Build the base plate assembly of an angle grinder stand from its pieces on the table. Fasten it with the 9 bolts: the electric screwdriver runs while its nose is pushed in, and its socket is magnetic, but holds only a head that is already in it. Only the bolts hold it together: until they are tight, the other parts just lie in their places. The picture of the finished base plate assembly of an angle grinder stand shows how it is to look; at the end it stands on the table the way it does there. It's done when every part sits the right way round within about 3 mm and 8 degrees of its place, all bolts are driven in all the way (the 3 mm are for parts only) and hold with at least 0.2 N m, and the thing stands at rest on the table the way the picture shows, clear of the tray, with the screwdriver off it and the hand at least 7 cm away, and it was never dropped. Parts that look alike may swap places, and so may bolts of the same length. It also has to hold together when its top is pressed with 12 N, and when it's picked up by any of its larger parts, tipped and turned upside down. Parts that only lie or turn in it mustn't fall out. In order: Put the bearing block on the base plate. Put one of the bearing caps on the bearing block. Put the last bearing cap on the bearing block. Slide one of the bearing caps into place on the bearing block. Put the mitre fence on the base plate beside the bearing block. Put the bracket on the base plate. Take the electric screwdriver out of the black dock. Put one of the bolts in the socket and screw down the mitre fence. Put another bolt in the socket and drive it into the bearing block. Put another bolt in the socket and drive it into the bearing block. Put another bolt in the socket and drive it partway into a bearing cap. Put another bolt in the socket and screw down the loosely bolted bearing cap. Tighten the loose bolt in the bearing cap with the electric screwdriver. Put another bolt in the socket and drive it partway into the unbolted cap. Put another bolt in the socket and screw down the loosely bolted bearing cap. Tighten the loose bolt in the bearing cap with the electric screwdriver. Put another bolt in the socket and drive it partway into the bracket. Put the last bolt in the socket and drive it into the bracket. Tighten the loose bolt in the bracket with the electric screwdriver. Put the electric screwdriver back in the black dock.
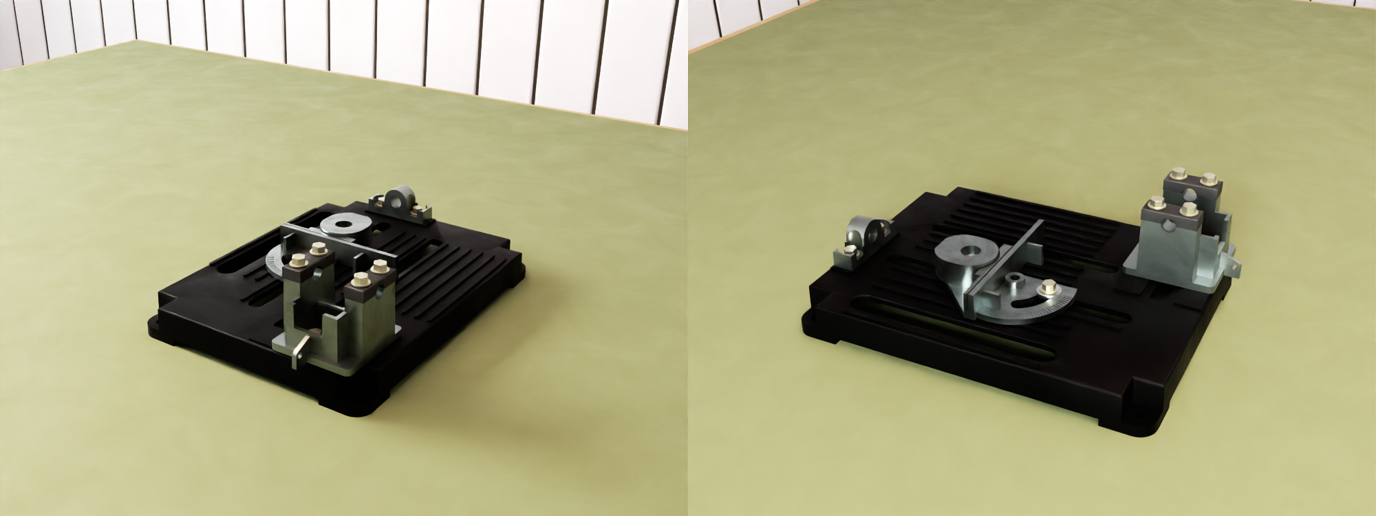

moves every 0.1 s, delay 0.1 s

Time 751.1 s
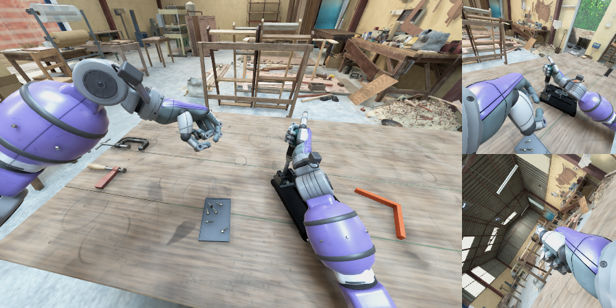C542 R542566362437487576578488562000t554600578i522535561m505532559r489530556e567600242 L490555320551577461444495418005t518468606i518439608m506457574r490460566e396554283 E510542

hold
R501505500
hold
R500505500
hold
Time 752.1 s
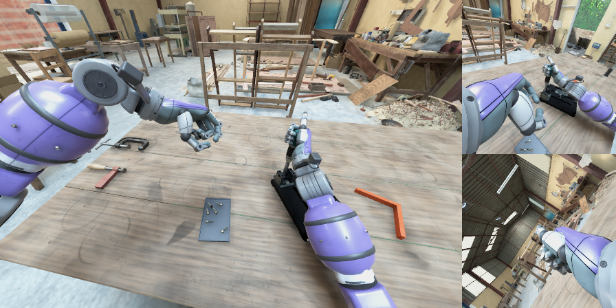C542 R542567359437487576577488562000t554600578i522535561m505532559r489529556e567601238 L490556317551577461444495418005t518468606i518439608m506457574r490460566e396555279 E510542

hold
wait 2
Re446512496
hold
hold
R501506499
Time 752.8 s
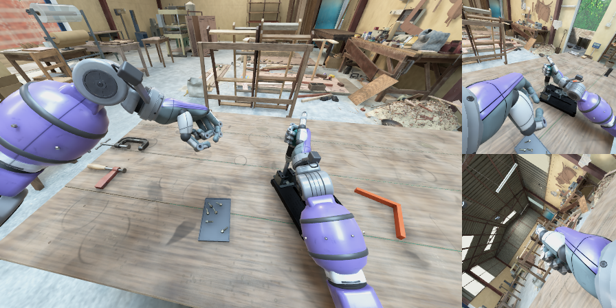C542 R542566363436488576577489563000t554600578i522535561m505532559r489529556e557602242 L490555320551577461444495418005t518468606i518439608m506457574r490460566e396554283 E510542

hold
hold
hold
hold
hold
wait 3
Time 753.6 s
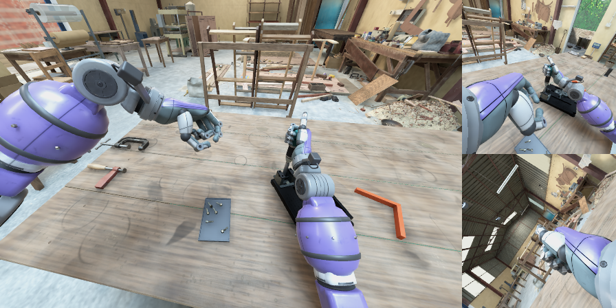C542 R542566362437487576577488562000t554600578i522535561m505532559r489529556e553603241 L490555320551577461444495418005t518468606i518439608m506457574r490460566e396554283 E510542

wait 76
R500504501 L501503499501502500500t500499500
R500500501 L503507496502505501500
R501495500 L506514493503509501500
R501490500 L507522491505514501500
R500482500 L508530490508519502500
R499474499 L508536488509523502500
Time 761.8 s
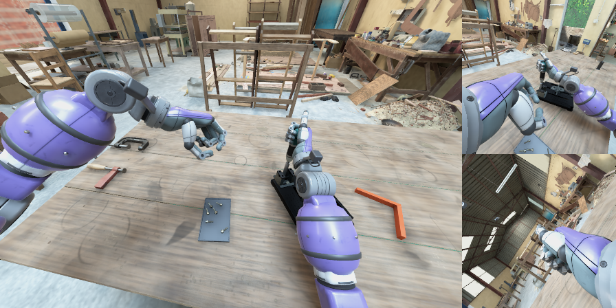C542 R542565362437487576578489562000t554600578i522535561m505532559r489529556e552602242 L492561317545579458433499426004t518467606i518439608m506457574r490460566e397557283 E510542

R499475499 L508541488510525502500
R500473499500500500500 L508545490511527503500
R496472497500498500500 L507546491511527503500
R487469492500495500500e512495509 L506545491511527503500
R479466486500492500500e525493509 L505547491511527503500
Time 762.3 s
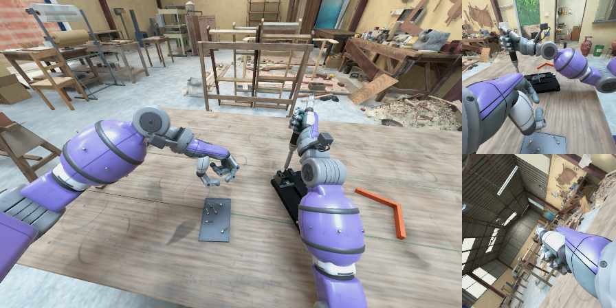C542 R541551361436486576577489563000t554600578i522535561m505532559r489529556e551601247 L495583312521589459407506464004t518467606i518439608m506457574r490460566e405566284 E510542

R475465483499490499500e532490510 L504545493511526503500
R470465480499489499500e535486512 L504544494511526503500
R467466479500489500500e530485514 L504542496510524502500
R466469479500489500500e524484516 L504538496509521502500
R463469478500489499500e513484518 L502532496507517502500
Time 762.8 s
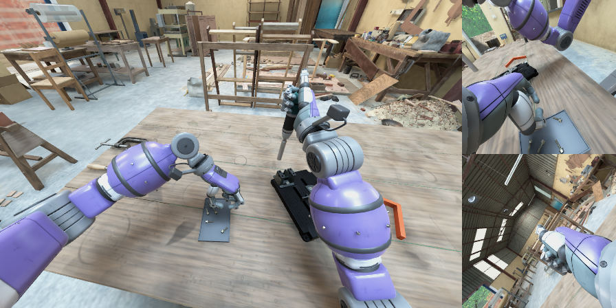C542 R527533348425485564566490575000t554600578i522535561m505532559r489529556e565596249 L496609305500596472401503512004t518467606i518439608m506457574r490460566e415575282 E510542

R461471478500490499500e502486519 L500524497505512502500
R459472477500490500500e503483522 L500520498503507501500
R460473477500489499500 L500515499
R461473477500489499500e504478524 L500507500
R461475477500489500500e506474525
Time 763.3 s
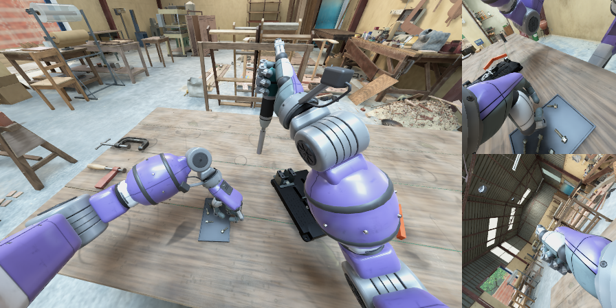C542 R505517340414484549551489586000t554600578i522535561m505532559r489529556e567587263 L497621308493598480405499532004t518467606i518439608m506457574r490460566e419577286 E510542

R461477476500489499500e505472525 L500500500
R460479476500488499500e503470525
R460480476500487499500e502469523
R464484479499487499500e504468521
R473488484499489499500e507471516
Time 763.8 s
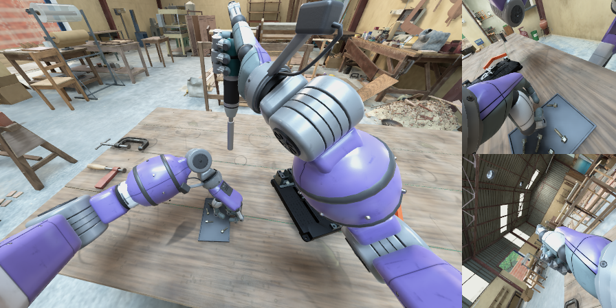C542 R483505326406484530532489594000t554600578i522535561m505532559r489529556e568573276 L497622308493598480405499532004t518467606i518439608m506457574r490460566e419577286 E510542

R484492491500493500500e507479510
R493496496
hold
hold
R501499500
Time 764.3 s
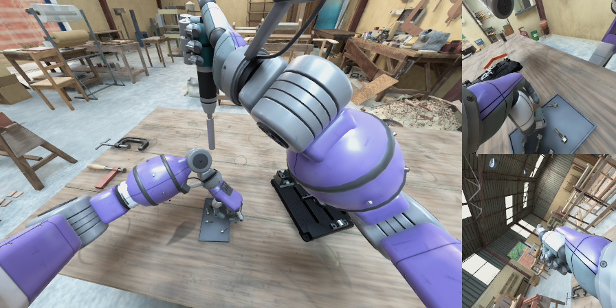C542 R475502318403483519521490597000t554600578i522535561m505532559r489529556e569565277 L497623304493598480405499532004t518467606i518439608m506457574r490460566e419578282 E510542

R501499500500500499500
R500499500
hold
hold
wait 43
L499502495500503500500
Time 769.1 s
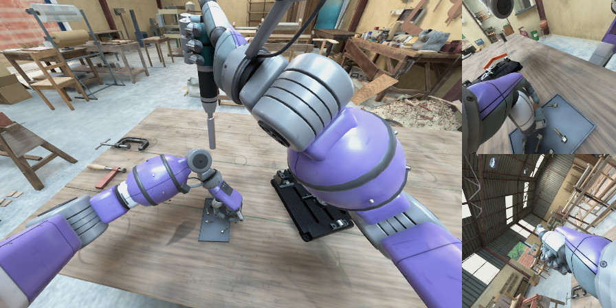C542 R475502318403484519521489597000t554600578i522535561m505532559r489529556e570565277 L497623304493598480405499532004t518467606i518439608m506457574r490460566e419578282 E510542

L498504488501506499500
L497505486501507499500
L497505487500506500500
L498507492499504500500
L499509497500502500500
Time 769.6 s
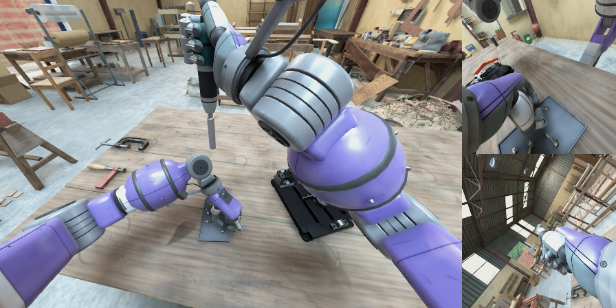C542 R475502318403484519521489597000t554600578i522535561m505532559r489529556e570565277 L496625299492598482409500541004t518467606i518439608m506457574r490460566e418579280 E510542

L500507499
L500503500
hold
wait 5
L500501500
L500502500
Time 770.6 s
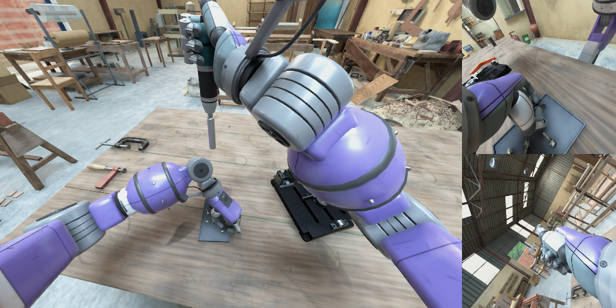C542 R475502318403484519521489597000t554600578i522535561m505532559r489529556e569565277 L495627298491598482409500542004t518467606i518439608m506457574r490460566e418580280 E510542

L500502500
L500502500
L500500500
Li499500501
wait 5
Lt500497500i500504500
Lt500499500i500502500
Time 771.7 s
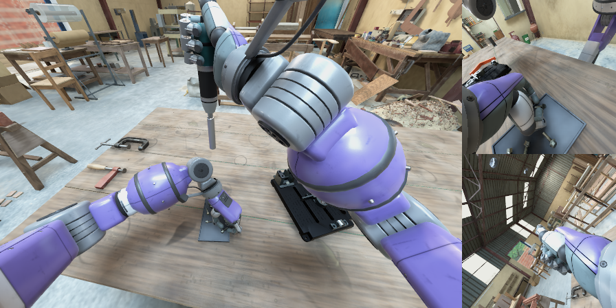C542 R475502318403484519521489597000t554600578i522535561m505532559r489529556e569565277 L495628298491598482409500542004t518467606i518439608m506457574r490460566e418580280 E510542

Lt500496498i501504498m500500498r500500498
Lt500494497i501505497m500500497r500500497
Lm500500497r500500497
Lm500500497r500500497
Li500502500m500500497r500500497
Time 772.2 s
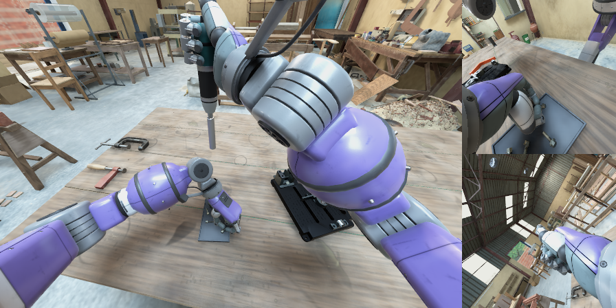C542 R475502318403484519521489597000t554600578i522535561m505532559r489529556e569565277 L495628298491598482409500542000t518460604i519445605m506457571r490460563e418580280 E510542

Lt500499500m500500497r500500497
Lt500504503i499497503m500499504r500500505
L498499499m500498504
L495500499m500499504
L494501499i500498502r500500501
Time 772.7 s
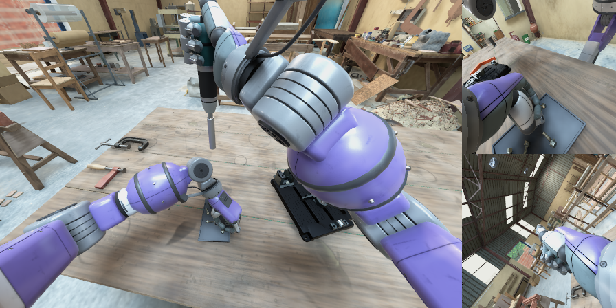C542 R475502318403484519521489597000t554600578i522535561m505532559r489529556e570565277 L495627298491598482409500542000t518462606i519444607m507456572r490460565e418580280 E510542

L495501499
L495501499m500501501
L495501499i499498501
hold
hold
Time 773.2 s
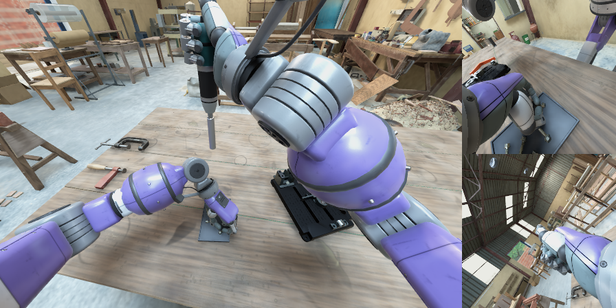C542 R475502318403484519521489597000t554600578i522535561m505532559r489529556e569565277 L493627298492598482409500542000t518463606i519443607m507456574r490460566e416579279 E510542

Li499498502
hold
hold
Lt500502500i499496502
L500502499
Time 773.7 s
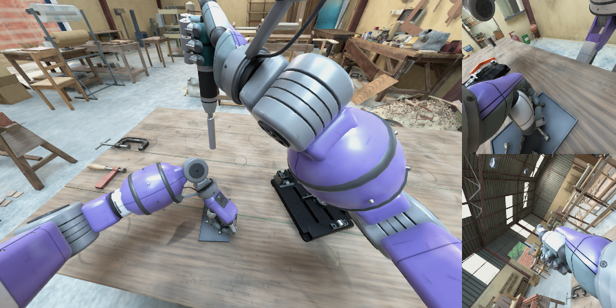C542 R475502318403484519521489597000t554600578i522535561m505532559r489529556e569565277 L492627298492598482409500542000t518463606i518443608m507456574r490460566e416579279 E510542

Li499495502
L499503500
L499504500
L500502500499499500500i500502499
L500500500500500500500
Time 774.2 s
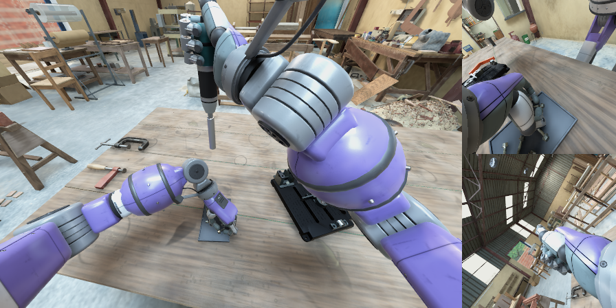C542 R475502318403484519521489597000t554600578i522535561m505532559r489529556e569565277 L492628298492598482409500542003t518465606i518438609m507456574r490460566e416580278 E510542

Li500502499
Li500502499
Li500501499
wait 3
Lt500499500i500502500
Lt500499499
L501500500t500497498i501504498m500500498r500500498
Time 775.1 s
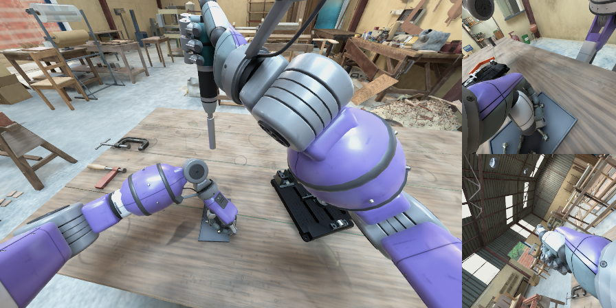C542 R475502318403484519521489597000t554600578i522535561m505532559r489529556e569565277 L492628298492598482409500542001t518465606i518441608m507457574r490460566e416580278 E510542

Lt500494497i501505497m500500497r500500497
Li501505498m500500497r500500497
Lm500500497r500500497
Lm500500497r500500497
Lt500499500i500500501m500500497r500500497
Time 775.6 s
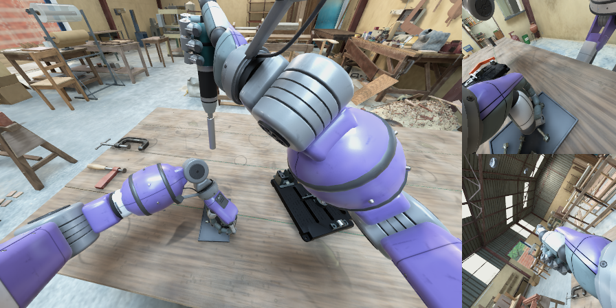C542 R475502318403484519521489597000t554600578i522535561m505532559r489529556e569565277 L493628298492598482409500542000t518461604i519447605m507457570r490460562e416580278 E510542

Lt500499501m500500497
Li500500501m500499498r500499499
hold
Li500501500
Lt500498500m500500501
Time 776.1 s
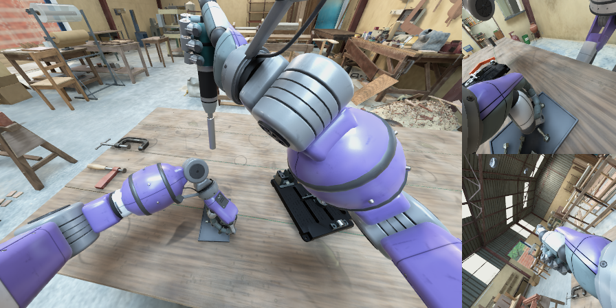C542 R475502318403484519521489597000t554600578i522535561m505532559r489529556e569565277 L493628298492598482409500542000t518460605i520447606m507456566r490459559e416580279 E510542

hold
hold
hold
Li500502500
Li500501500
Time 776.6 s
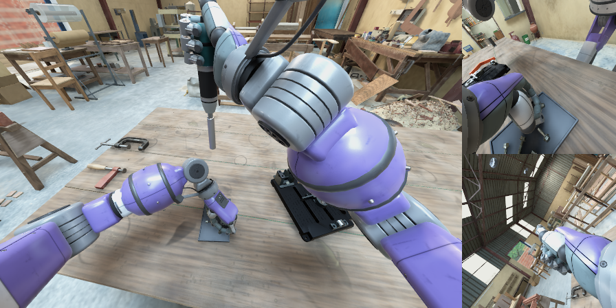C542 R475502318403484519521489597000t554600578i522535561m505532559r489529556e570565277 L493628298492598482409500542000t517459605i519447606m507456567r490459559e416580279 E510542

Lt500499500
Lt500501500i500499500
L498502499
L496502499i500499500
L495501500
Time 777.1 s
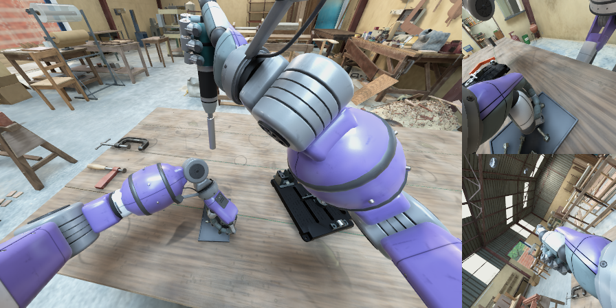C542 R475502318403484519521489597000t554600578i522535561m505532559r489529556e569565277 L492628298492598482409500542000t517460605i519446606m507456567r490459559e416580278 E510542

L495501500
L496501500i500499501
hold
hold
hold
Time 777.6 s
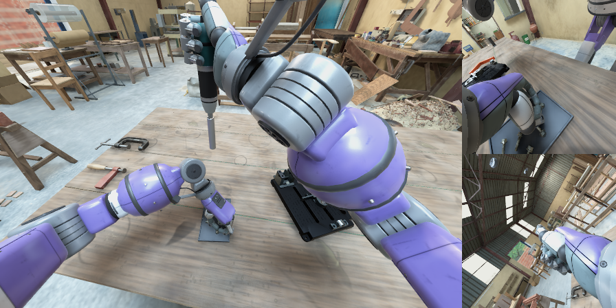C542 R475502318403484519521489597000t554600578i522535561m505532559r489529556e570565277 L490628298492598482409500542000t517461605i520446605m507456567r490459559e414579278 E510542

hold
Lt500502500i499497501
L500500500i499496501
L500499500499499501500
Li499498501
L500501500500500500500m500500501r500500501
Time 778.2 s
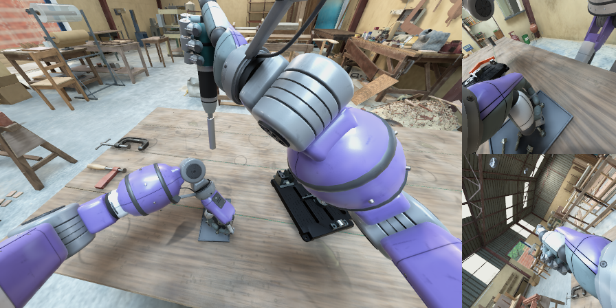C542 R475502318403484519521489597000t554600578i522535561m505532559r489529556e569565277 L490628298491598481409499541000t517462605i519443606m507456567r490459559e414579278 E510542

L500502500t500502501m500501503r500501504
L501502500i500499501m500502504r500501505
L501502500m500501504r500501504
L500502500t500501501r500500503
Lm500500502
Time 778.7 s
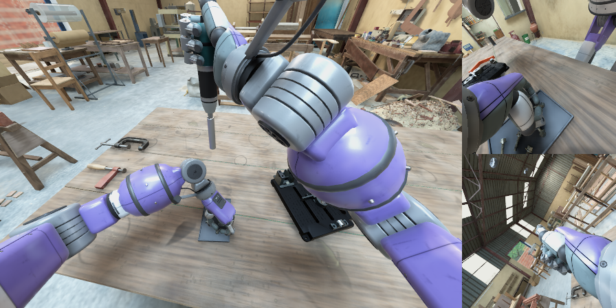C542 R475502318403484519521489597000t554600578i522535561m505532559r489529556e569565277 L491629298491598481409499541000t517464606i518441607m507458571r490460564e415579278 E510542

L499502500m499499502
L500500500
Lt500502501
Lt501502501
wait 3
Lt500501501
Lt499500500m500500501
Lt500497499i500502499m501500500r500500499
Lt500495498i500505498m500500497r500500497
Lt501494497i501506497
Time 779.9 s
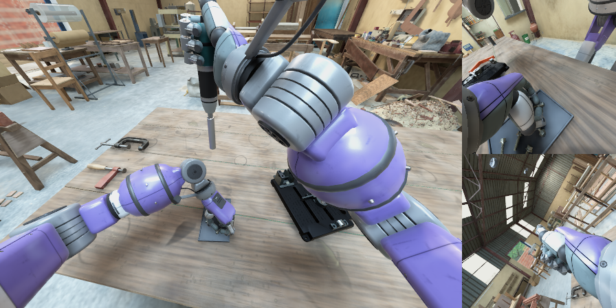C542 R475502318403484519521489597000t554600578i522535561m505532559r489529556e570565277 L490629298491598481409499541001t518465606i519441607m506457574r490460566e415579278 E510542

Lt500497499i500502499m500500497r500500497
Lt500497499i500503499m500500497r500500497
Lm500500497
Lt500497499i501504499m500500497r500500497
Lt500496499m500500497
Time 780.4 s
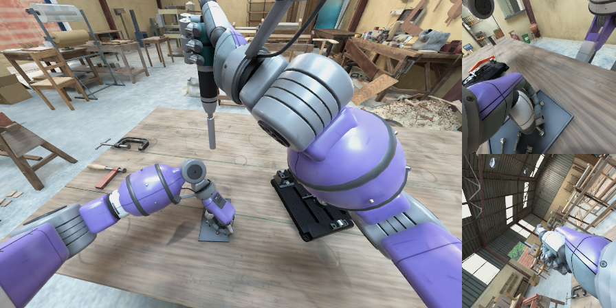C542 R475502318403484519521489597000t554600578i522535561m505532559r489529556e569565277 L490629298491598481409500541000t518460605i519445606m506457569r490460561e415579278 E510542

Li501504498m500500497r500499497
Li500505498m500500497
Lt500496498m500499498r500499498
Lm500499498r500499499
Li501505497m500499499r500499499
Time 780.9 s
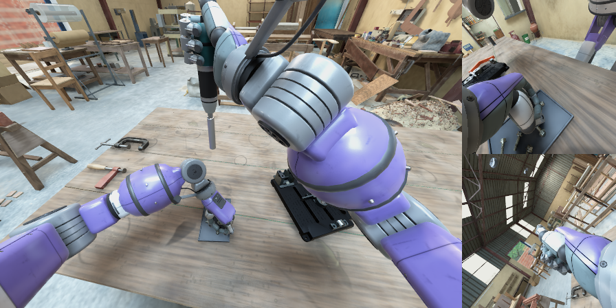C542 R475502318403484519521489597000t554600578i522535561m505532559r489529556e569565277 L491629298491598481409500541000t518460605i519445607m506456564r490458557e415579278 E510542

Lr500499499
Lr500499499
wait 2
L500500500
L500497500i501504498
L500494500t501497499
L500491501
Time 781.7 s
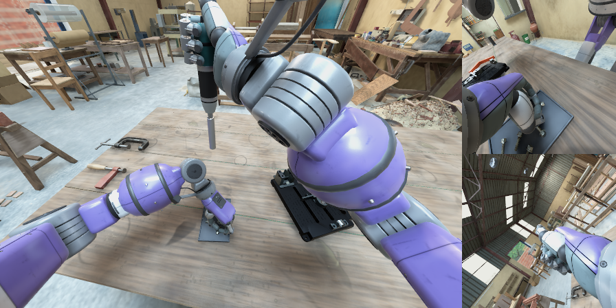C542 R475502318403484519521489597000t554600578i522535561m505532559r489529556e569565277 L490628298491598481409499541000t518460605i519445607m506455563r490457555e415579278 E510542

L500489501t500497499
L500488500i500503498
L499489500
L499493500t500497499
hold
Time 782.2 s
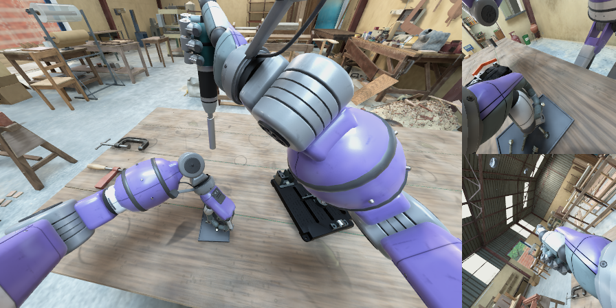C542 R475502318403484519521489597000t554600578i522535561m505532559r489529556e569565277 L490622298491598481409499541000t518460606i519445607m506455563r490457555e414578279 E510542

Lr500500501
hold
Lt500498499
hold
hold
Lt500497499i501504498
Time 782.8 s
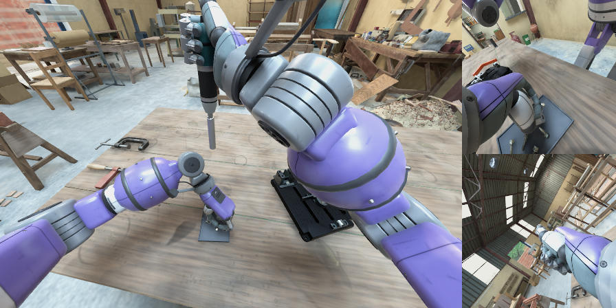C542 R475502318403484519521489597000t554600578i522535561m505532559r489529556e570565277 L490622298491598481409499541000t518460606i519445607m506455563r490457556e414577279 E510542

hold
hold
hold
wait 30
Lt501497499
hold
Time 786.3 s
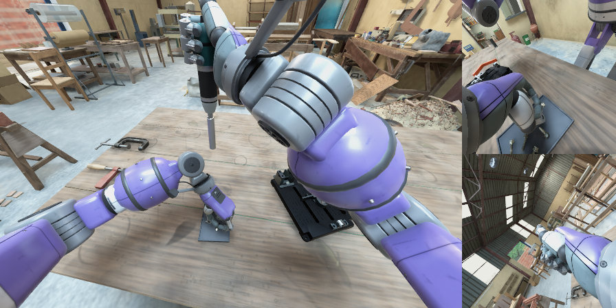C542 R475502318403484519521489597000t554600578i522535561m505532559r489529556e570565277 L490622298491598481409500541000t518460606i519445607m506455563r490457556e414577279 E510542

hold
hold
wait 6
L502499500499499499500
L506496499497496498500
L510493497494493496500
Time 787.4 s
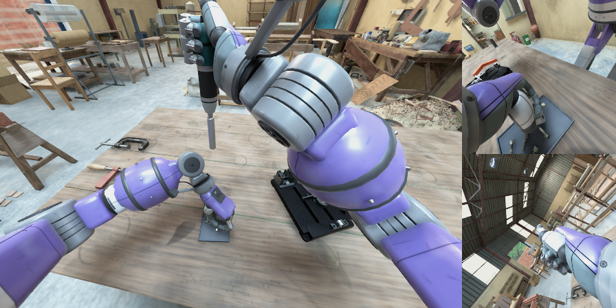C542 R475502318403484519521489597000t554600578i522535561m505532559r489529556e569565277 L491622298492598481409500541000t518460606i519446607m506455563r490457556e414577279 E510542

L514489496491490494500
L516487496490488494500
L516486498489487493500
L515486498488487493500
L514486499488488493500
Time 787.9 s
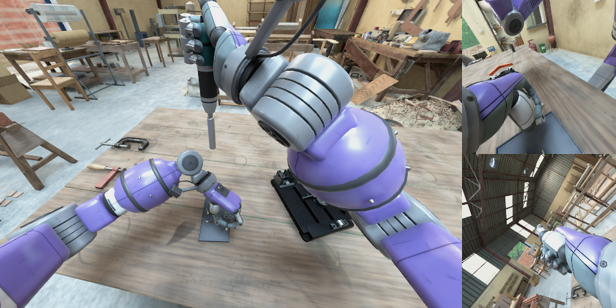C542 R475502318403484519521489597000t554600578i522535561m505532559r489529556e570565277 L499616296506593465403515521000t518460606i519446607m506455563r490457556e415580277 E510542

L513486500488488493500
L512486500487488493500
L510485501487488493500
L508485502486488493500
L507485503486489493500
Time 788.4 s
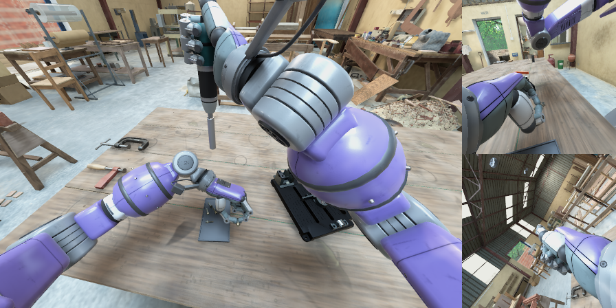C542 R475502318403484519521489597000t554600578i522535561m505532559r489529556e569565277 L506607295527581448404529495000t518460606i519446607m506455563r490457556e415583274 E510542

L506486504487489493500
L504486505486489493500
L502487506486490493500
L501487507486490493500
L499487507485490493500
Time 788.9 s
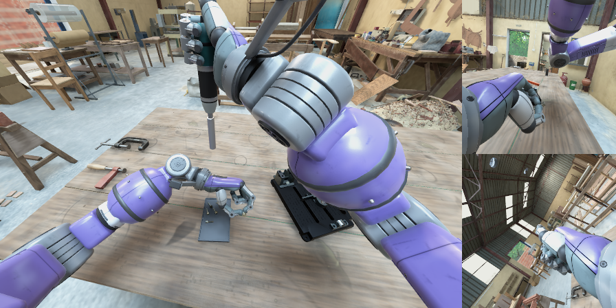C542 R475502318403484519521489597000t554600578i522535561m505532559r489529556e570565277 L510599297548561437412535467000t518460606i519446607m506455563r490457556e414586269 E510542

L497487507485490493500
L495488508485490493500e494502491
L494489508486491493500
L493490509485491493500
L491490509485491493500
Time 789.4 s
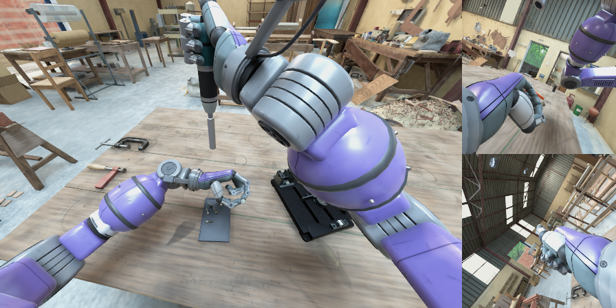C542 R475502318403484519521489597000t554600578i522535561m505532559r489529556e570565277 L509591301566536434425533443000t518460606i519446607m506455563r490457556e411588264 E510542

L489491509486492492500
L487492509486492492500t500497498
L486494510485491492500
L485494511485492492500
L484495511485492491500
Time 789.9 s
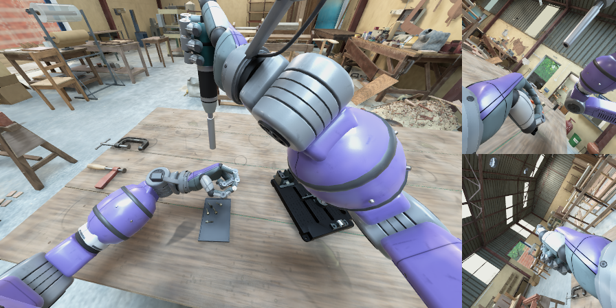C542 R475502318403484519521489597000t554600578i522535561m505532559r489529556e569565277 L503585307580508440440524424000t518460606i519446607m506455563r490457556e409590257 E510542

L482496510485492491500
L481497509485492492500
L482498509487493492500
L486499506491495494500e503506487
L490499504494497496500
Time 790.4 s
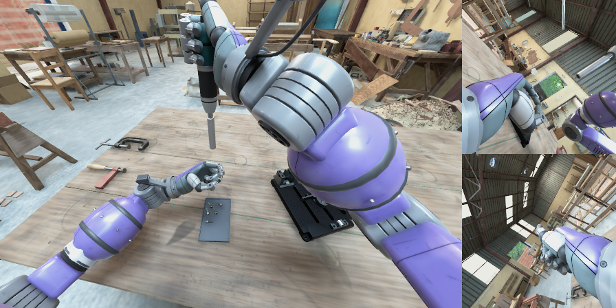C542 R475502318403484519521489597000t554600578i522535561m505532559r489529556e570565277 L494582313586481454455510411000t518460606i519446607m506455563r490457556e407592248 E510542

L496499501497499498500
hold
hold
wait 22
Lt500497499
hold
